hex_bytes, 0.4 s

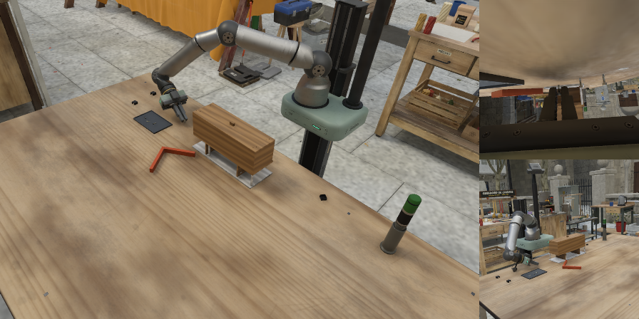R -191 834 1240, 51 48 -72, 81 0 58, 6. Base. Camera 1620, 4 65 76, 100 -6 0

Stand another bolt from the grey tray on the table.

85A7FF8477F67ED814F4A800800800
